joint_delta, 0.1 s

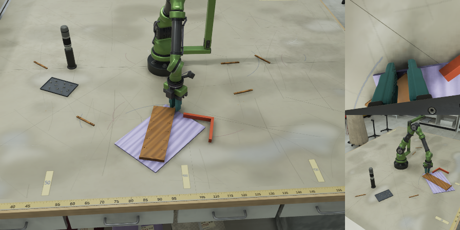R joints -17 24 -14 126 5 37 26, 325 30 19, -1 3 -100, 69 72 1, 21. Camera 1506 -97 1079, -73 7 -68, 8 100 2

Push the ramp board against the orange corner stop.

R504503496496497499498499
